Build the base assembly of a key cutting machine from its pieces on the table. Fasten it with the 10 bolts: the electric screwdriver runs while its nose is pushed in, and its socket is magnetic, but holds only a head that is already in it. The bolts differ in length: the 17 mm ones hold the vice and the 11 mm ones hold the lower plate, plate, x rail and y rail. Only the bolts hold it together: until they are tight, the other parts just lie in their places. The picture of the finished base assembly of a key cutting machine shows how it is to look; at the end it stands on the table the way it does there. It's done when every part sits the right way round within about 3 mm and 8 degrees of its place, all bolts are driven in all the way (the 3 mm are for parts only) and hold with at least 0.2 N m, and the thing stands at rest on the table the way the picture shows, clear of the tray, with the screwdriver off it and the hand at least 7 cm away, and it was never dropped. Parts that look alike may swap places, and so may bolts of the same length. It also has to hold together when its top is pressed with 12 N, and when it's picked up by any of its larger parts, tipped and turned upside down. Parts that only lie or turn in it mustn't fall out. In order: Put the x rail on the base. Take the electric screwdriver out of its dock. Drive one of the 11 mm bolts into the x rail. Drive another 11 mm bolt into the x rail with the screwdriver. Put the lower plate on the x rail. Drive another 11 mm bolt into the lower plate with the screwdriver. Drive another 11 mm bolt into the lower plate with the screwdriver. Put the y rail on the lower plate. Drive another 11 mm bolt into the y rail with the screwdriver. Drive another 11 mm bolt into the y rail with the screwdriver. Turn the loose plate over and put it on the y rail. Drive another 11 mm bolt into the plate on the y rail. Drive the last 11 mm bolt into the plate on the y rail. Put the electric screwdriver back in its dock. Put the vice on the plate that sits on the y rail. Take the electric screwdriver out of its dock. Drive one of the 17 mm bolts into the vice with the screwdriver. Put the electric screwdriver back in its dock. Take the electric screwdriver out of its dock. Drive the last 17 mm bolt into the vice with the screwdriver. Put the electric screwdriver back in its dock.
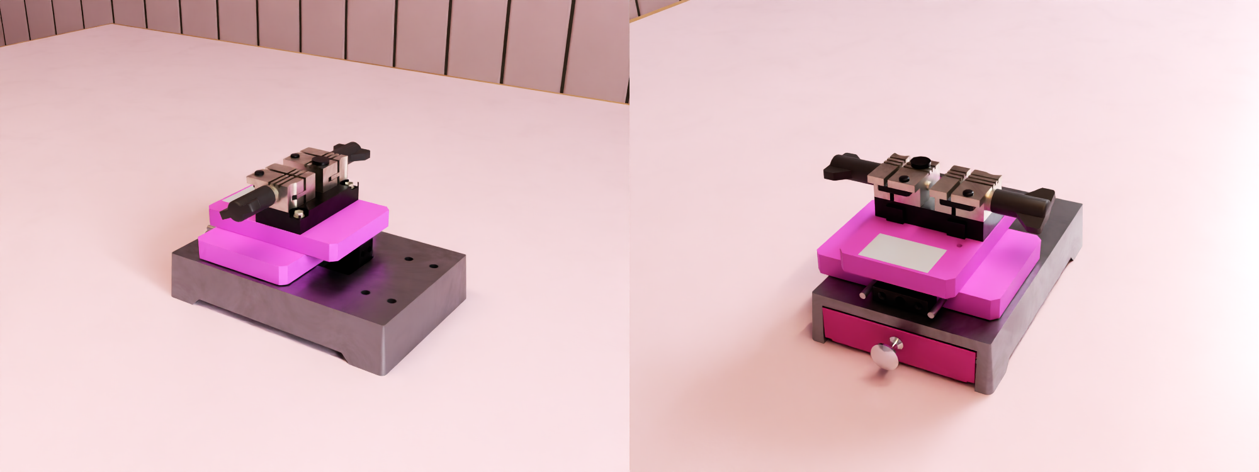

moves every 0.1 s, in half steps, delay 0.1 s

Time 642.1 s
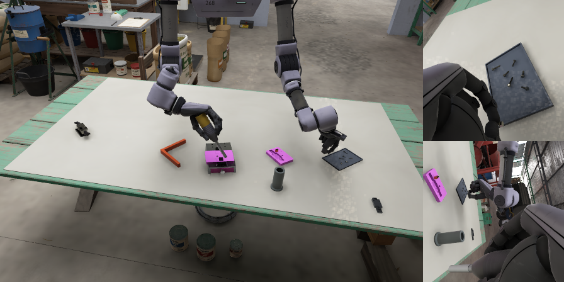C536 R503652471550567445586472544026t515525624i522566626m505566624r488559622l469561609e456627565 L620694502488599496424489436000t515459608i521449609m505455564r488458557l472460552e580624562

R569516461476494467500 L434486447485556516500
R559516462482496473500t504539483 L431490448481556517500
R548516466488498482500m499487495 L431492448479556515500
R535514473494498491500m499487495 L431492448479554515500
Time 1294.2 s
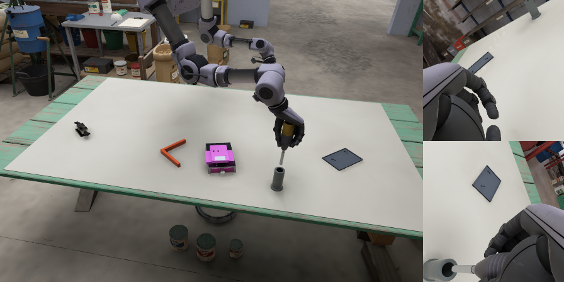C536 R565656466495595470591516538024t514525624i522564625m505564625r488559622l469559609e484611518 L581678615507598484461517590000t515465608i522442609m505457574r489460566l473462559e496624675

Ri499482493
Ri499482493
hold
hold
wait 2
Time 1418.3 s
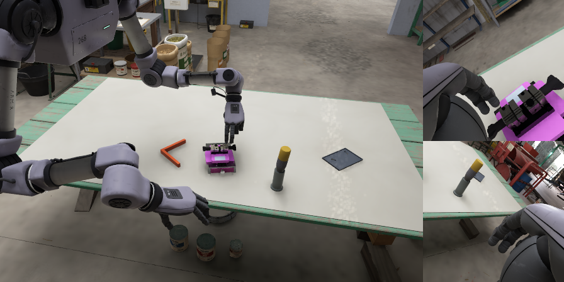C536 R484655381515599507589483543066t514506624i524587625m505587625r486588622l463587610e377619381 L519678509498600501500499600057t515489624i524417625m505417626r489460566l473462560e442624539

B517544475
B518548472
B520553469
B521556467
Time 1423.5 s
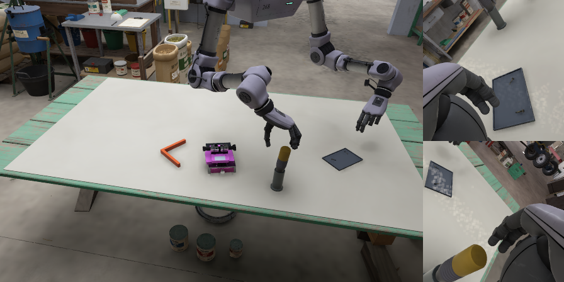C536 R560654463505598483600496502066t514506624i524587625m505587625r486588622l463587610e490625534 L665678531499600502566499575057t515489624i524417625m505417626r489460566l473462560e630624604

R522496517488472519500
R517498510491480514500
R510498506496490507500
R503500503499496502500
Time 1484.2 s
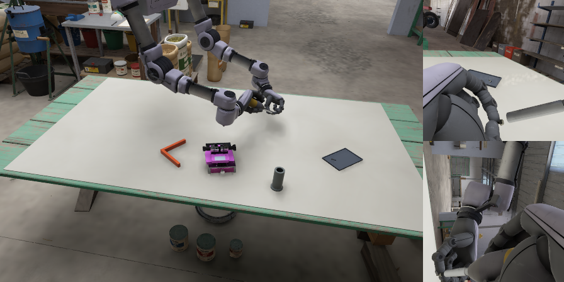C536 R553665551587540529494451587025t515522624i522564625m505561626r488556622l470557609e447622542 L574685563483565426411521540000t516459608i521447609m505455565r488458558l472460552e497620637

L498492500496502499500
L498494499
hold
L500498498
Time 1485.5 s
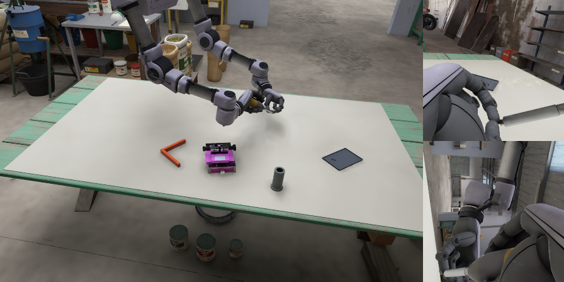C536 R553665551587540529494451587025t515522624i522564625m505561626r488556622l470557609e447622542 L573684563482563425411523540000t516459608i521447609m505455565r488458558l472460552e496621638

Lm500500502r500501501
L498498499t500499500r500501501
Ll500501501
Lr500500501
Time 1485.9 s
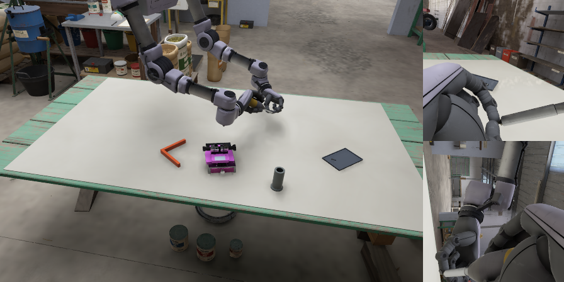C536 R553665551587540529494451587025t515522624i522564625m505561626r488556622l470557609e447622542 L573683562482563425411523540000t516459608i521447609m505455566r488459559l472460553e495621637

Lm500501501
L500502498
hold
L501500498
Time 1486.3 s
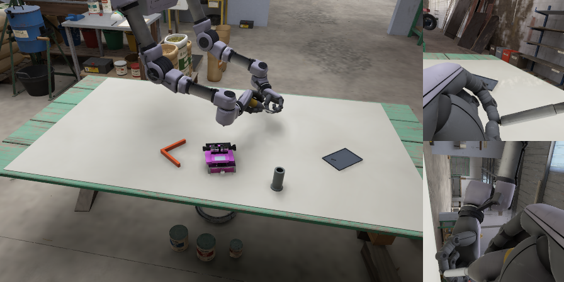C536 R553665551587540529494451587025t515522624i522564625m505561626r488556622l470557609e447622542 L573684562482563425411523540000t516459608i521447609m505456567r488458560l473461554e495621637

Rt505539485 L503498497
L504496499
L502496501
L499498504
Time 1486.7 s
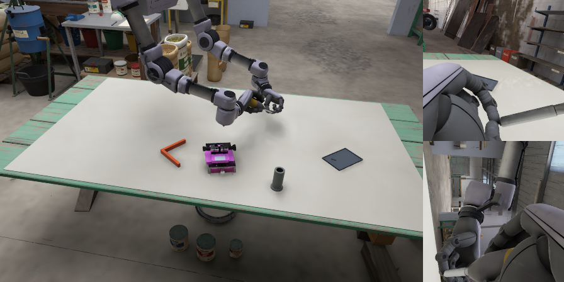C536 R553665551587540528494451587025t515522624i522564625m505561626r488556622l470557609e447622542 L573683562482563425411523540000t516459608i521447609m505456568r488458560l473461554e496621637

hold
L499502502
L498502500
L498504499
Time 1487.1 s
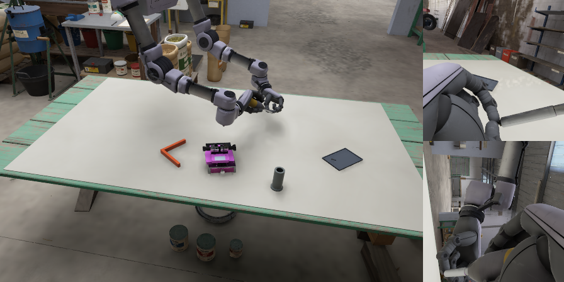C536 R553665551587540529494451587025t515522624i522564625m505561626r488556622l470557609e447622542 L573683563482563425411523540000t515459608i521447609m505456568r488458560l473461554e495621638

hold
L501502496
L503500495
L503498497
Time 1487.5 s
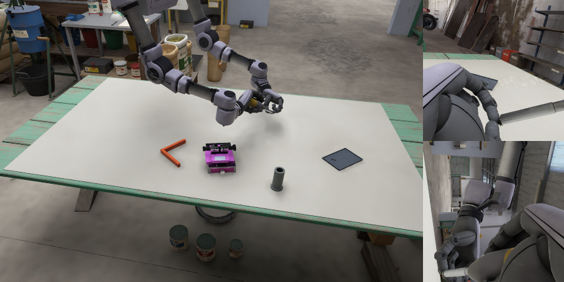C536 R553665551587540529494451587025t515522624i522564625m505561626r488556622l470557609e447622542 L572684562482563425411523540000t515459608i521447609m505456568r488458560l473461554e495621637

L502496500
L500496502
L499498502
L498498500
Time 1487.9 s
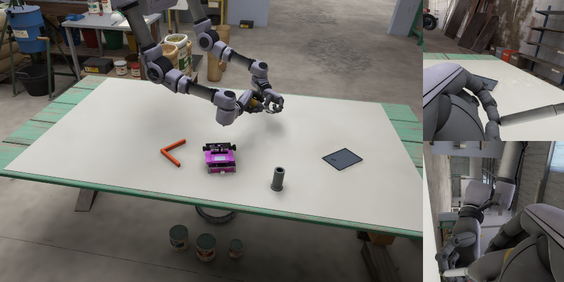C536 R553665551587540529494451587025t515522624i522564625m505561626r488556622l470557609e447622542 L573683562482563425411523540000t515459608i521447609m505456568r488458560l473461554e495621637

hold
L497498497t501499499
hold
hold
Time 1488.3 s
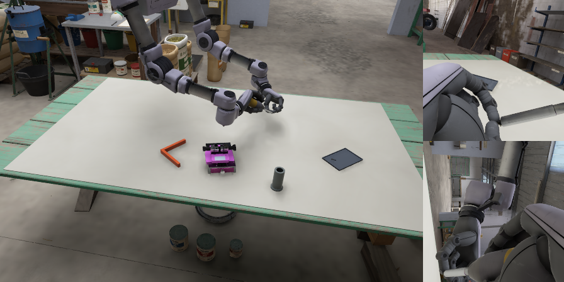C536 R553665551587540529494451587025t515522624i522564625m505561626r488556622l470557609e447622542 L573683562482563425411523540000t515459608i521447609m505456568r488458560l473461554e495621637

L502500500
L502500501
L502502501
L502502501
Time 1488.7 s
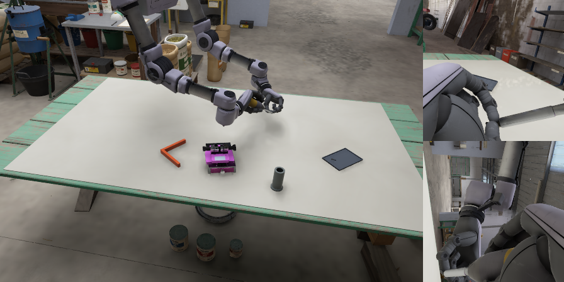C536 R553665551587540529494452587025t515522624i522564625m505561626r488556622l470557609e447622542 L573683562482563425411523540000t515459608i521448609m505456568r488458560l473461554e495621637

L504502501
hold
hold
hold
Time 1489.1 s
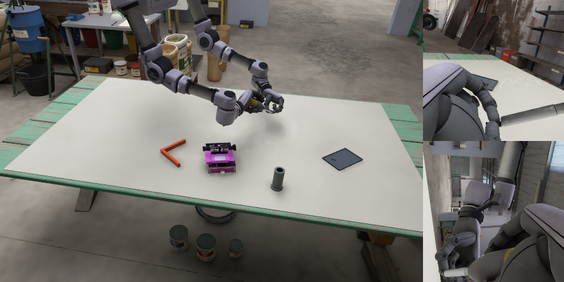C536 R553665551587540529494451587025t515522624i522564625m505561626r488556622l470557609e447622542 L573684562482563425411523540000t515459608i521448609m505456568r488458560l473461554e496621637

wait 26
Li500502499
Lr500500501l500500501
L502500501m500500501
L505502503
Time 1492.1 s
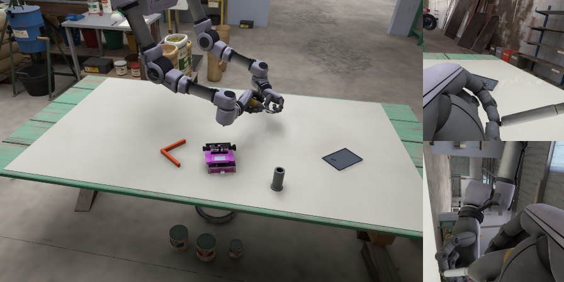C536 R553665551587540529494451587025t515522624i522564625m505561626r488556622l470557609e447622542 L573684562482563425411523540000t516459608i521448609m505456568r488459560l473461555e496621637

L505504505i500501499r500501501l500500501
L507508504m500500501
L505510503
L504508501m500500501r500500501
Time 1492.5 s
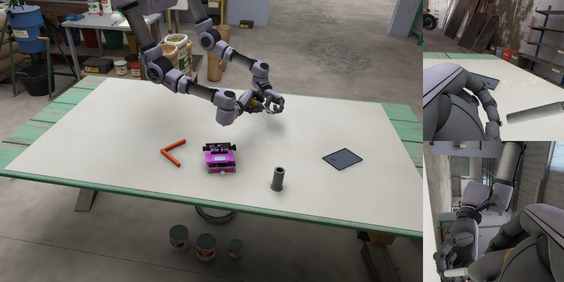C536 R553665551587540529494451587025t515522624i522564625m505561626r488556622l470557609e447622542 L574685563482563425411523540000t516459608i521447609m505456569r489459561l473461556e498620638

L500508498
hold
L497504497
hold
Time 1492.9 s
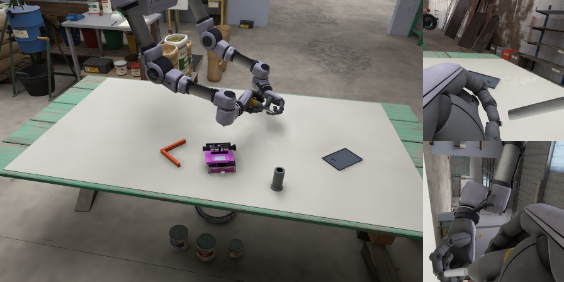C536 R553665551587540529494451587025t515522624i522564625m505561626r488556622l470557609e447622542 L574686563482563425411523540000t516459608i521447609m505456569r489459562l473461556e499619637

hold
hold
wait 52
R500498500498498499500 L502498501499498506500
R502496500497496497500 L502496501499496513500
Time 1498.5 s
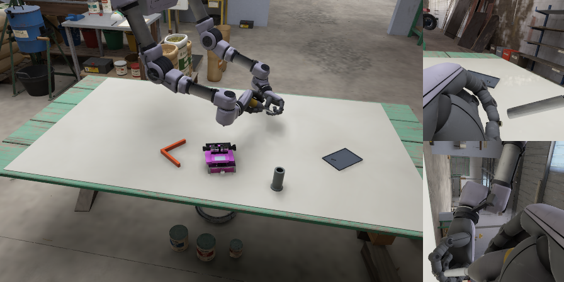C536 R553665551587540529494451587025t515522624i522564625m505561626r488556622l470557609e447622542 L574687563482563425411523540000t516459608i521447609m505456569r489459562l473461556e499619637

R502496500497496497500 L502494501498494519500
R502496500497496497500 L500494502497494523500
R500496500 L500494502497494521500
L502496501498494517500
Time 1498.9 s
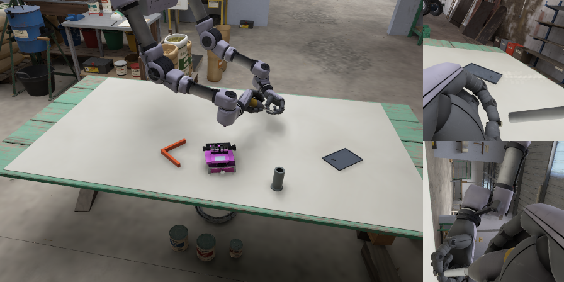C536 R554665551587538530490453588025t515522624i522564625m505561626r488556622l470557609e449622541 L574685563477559423408511536000t516459608i521447609m505456569r489459562l473461556e499619637

L500498502500498510500
hold
L502500500500500500500
hold
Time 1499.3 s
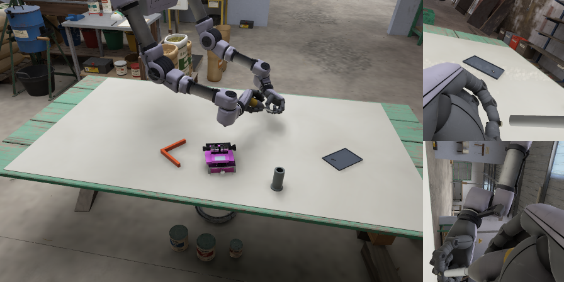C536 R554665551587538530490454588025t515522624i522564625m505561626r488556622l470557609e449622541 L574685564474557422406503534000t516459608i521447609m505456569r489459562l473461556e499619637

hold
hold
hold
hold
hold
hold
hold
hold
hold
hold
hold
Ri498473488
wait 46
L500496500
L498494500
L498492499502502500500
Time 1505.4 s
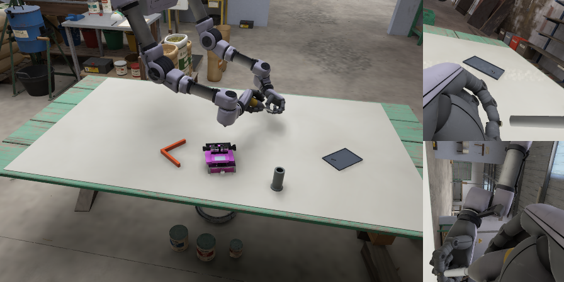C536 R554665551587538530490454588025t515522624i522564625m505561626r488556622l470557609e449622541 L574684564474557422406504534000t516459608i521447609m505456569r489459562l473461556e499619637

L497488497
L497490497
L495496497
hold
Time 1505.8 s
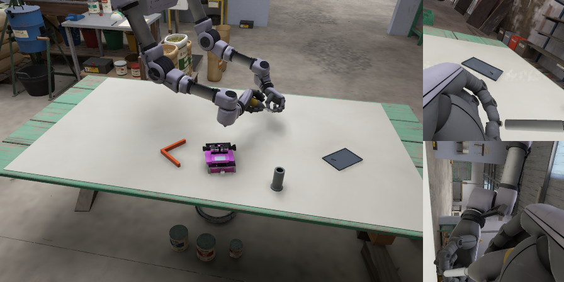C536 R554665551587538530489454588025t515522624i522564625m505561626r488556622l470557609e449622541 L573682563473557423406504535000t516459608i521447609m505456569r489459562l473461556e496620637

hold
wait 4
Li500502499
L500498500501500498500
L500498498
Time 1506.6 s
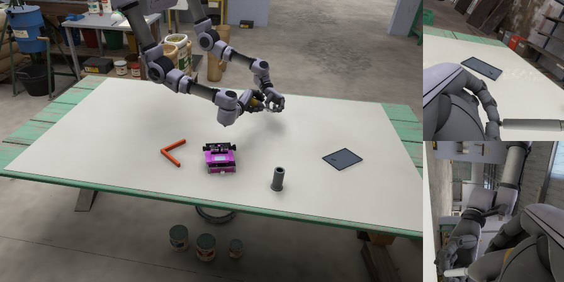C536 R554665551587538530490454588025t515522624i522564625m505561626r488556622l470557609e449622541 L573682563473558423406504535000t516459608i521447609m505456569r489459562l473461556e496620637

L497498497r500500499
L498498499500502500500m500500499
hold
L500498500
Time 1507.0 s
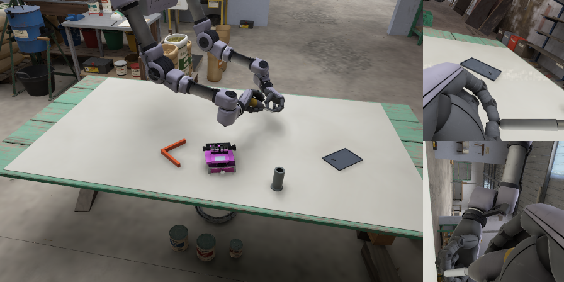C536 R554665551587538530489454588025t515522624i522564625m505561626r488556622l470557609e449622541 L573682563473558423407504536000t516459608i521447609m505456569r489459561l473461556e495621636

L500500498
hold
hold
L501500498
hold
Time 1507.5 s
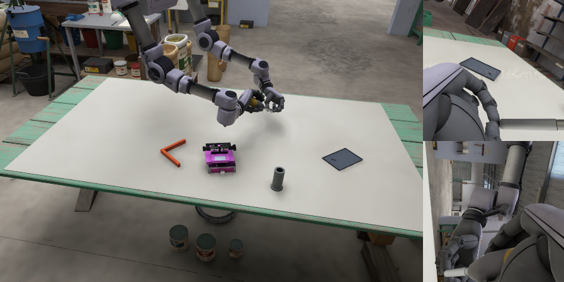C536 R554665551587538530489454588025t515522624i522564625m505561626r488556622l470557609e449622541 L572682563473558423407504536000t516459608i521447609m505456569r489459561l473461556e495621636

L501500498
L502498500
hold
L500496502
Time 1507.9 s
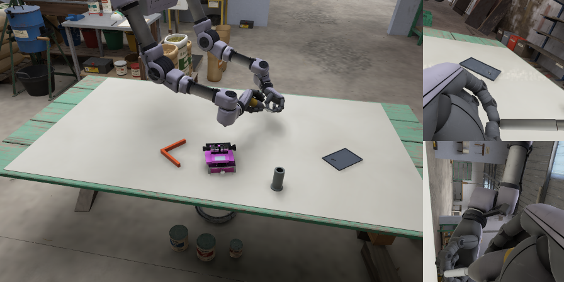C536 R554665551587538530490454588025t515522624i522564625m505561626r488556622l470557609e449622541 L573682562473558423407504536000t516459608i521447609m505456569r489459561l473461556e496621636

hold
L499500502
L499502502
L498502500
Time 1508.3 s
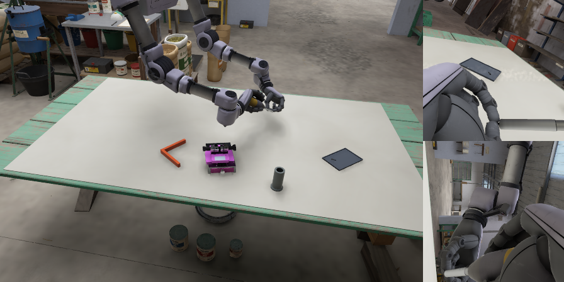C536 R554664551587538530489454588025t515522624i522564625m505561626r488556622l470557609e448622542 L573682563473558423407504536000t516459608i521447609m505456569r489459561l473461556e495621636

L498502499
L500502498
L501500496
L503498497
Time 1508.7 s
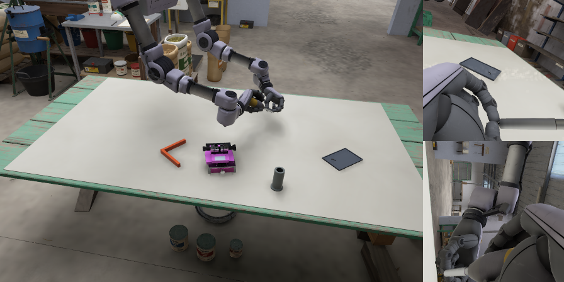C536 R553665551587538531489454588025t515522624i522564625m505561626r488556622l470557609e449622541 L572682563473558423407504536000t516459608i521447609m505456569r489459561l473461556e495621636

L503498497
L502498500
L498498500
L497498503495494497500
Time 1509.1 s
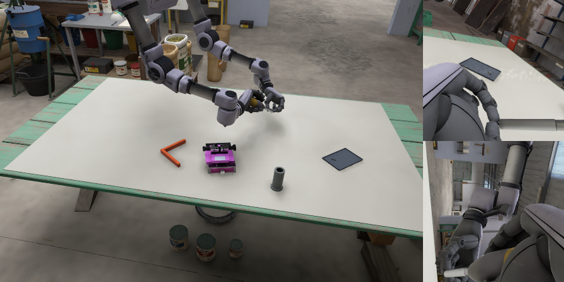C536 R554665551587538530490454588025t515522624i522564625m505561626r488556622l470557609e448622542 L573682562473558423407504536000t516459608i521447609m505456569r489459561l473461556e495621636

L498500500488490493500
L496502499483488490500
L498500500483488490500
L500500500488492493500
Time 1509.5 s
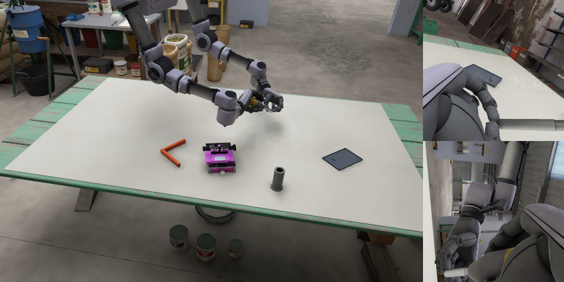C536 R553665551587538530490454588025t515522624i522564625m505561626r488556622l470557609e448622541 L572682562481553418405511529000t515459608i521447609m505456569r489459561l473461556e493622638

hold
L502498500507504504500
L502498500515512511500
L501498498519516512500
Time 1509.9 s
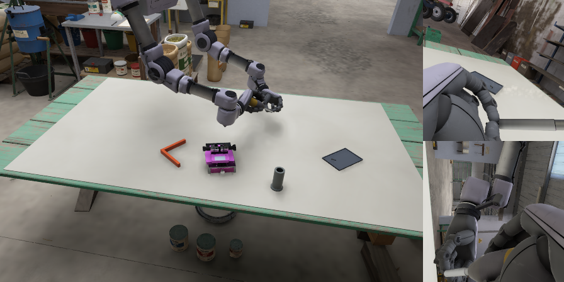C536 R553665551587538530490454588025t515522624i522564625m505561626r488556622l470557609e448622541 L572681562484551416405514527000t515459608i521447609m505456569r489459561l473461556e493622639

L503498497522518513500
L503498497524518515500
L503498497524516515500
L502498500517512510500
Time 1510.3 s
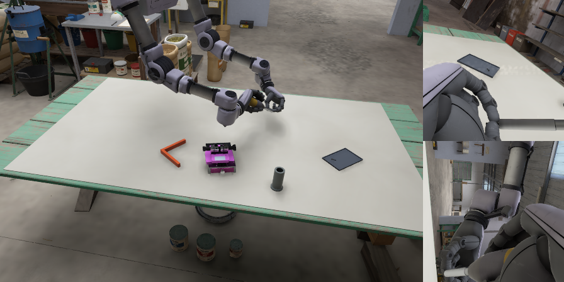C536 R554665551587538530490454588025t515522624i522564625m505561626r488556622l470557609e448622541 L572682562468561427408499540000t515459608i521447609m505456569r489459561l473461556e497620635

hold
R500500502 L499500502495496495500
L498502500485488489500
L498502500483486490500
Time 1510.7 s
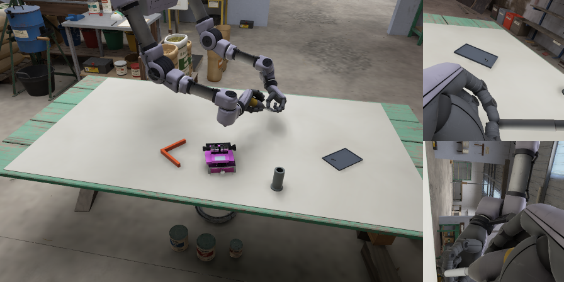C536 R554664551587538530489454588025t515522624i522564625m505561626r488556622l470557609e449622542 L572681563463564432410494543000t515459608i521447609m505456569r489459561l473461556e499619634

L498500499486488491500
L500498498490494494500
L500498498495498497500
L500498498
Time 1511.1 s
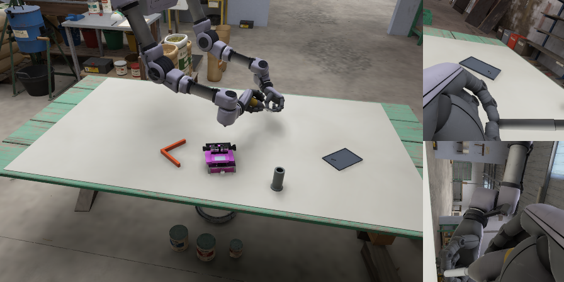C536 R553664551587538530490454588025t515522624i522564625m505561626r488556622l470557609e448622542 L572682562473558424407504536000t515459608i521447609m505456569r489459561l473461556e495621636

hold
L500500500
L502502500
L502502501
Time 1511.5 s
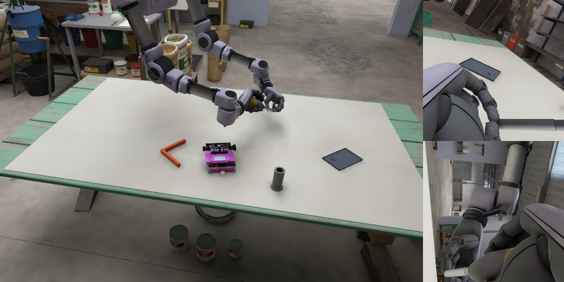C536 R553664551587538530490454588025t515522624i522564625m505561626r488556622l470557609e448622542 L572681562473558423407504536000t515459608i521447609m505456569r489459561l473461556e495621636

L502502501
L502502501
hold
hold
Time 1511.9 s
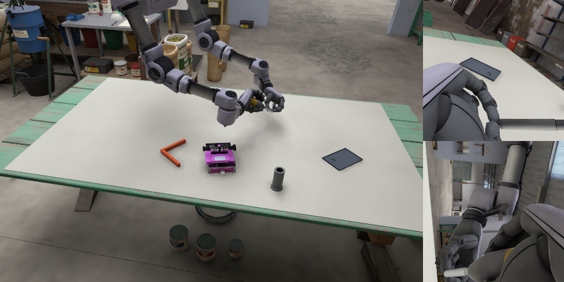C536 R554665551587538530490454588025t515522624i522564625m505561626r488556622l470557609e449622542 L573682563473558423407504536000t516459608i521447609m505456569r489459561l473461556e495621636

hold
hold
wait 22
Rt506539485
hold
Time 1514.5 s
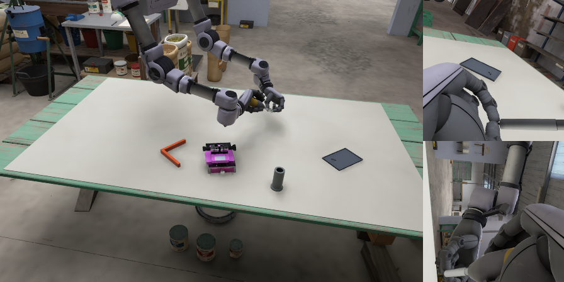C536 R554665551587538530490454588025t515522624i522564625m505561626r488556622l470557609e449622542 L573682563473558423407504536000t516459608i521447609m505456569r489459561l473461556e496621637

hold
hold
hold
hold
hold
hold
hold
hold
Rt505539485
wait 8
Rt504539485
hold
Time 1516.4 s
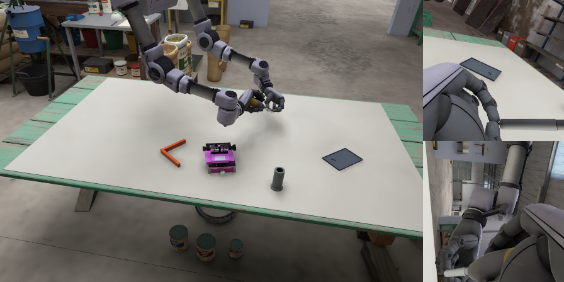C536 R554665551587538530490454588025t515522624i522564625m505561626r488556622l470557609e449622542 L573682563473558423407504536000t516459608i521447609m505456569r489459561l473461556e496621637

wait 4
Rt505539485
hold
hold
Lt500499500i500501500
Lt500501500i500499500
hold
Lt500501500
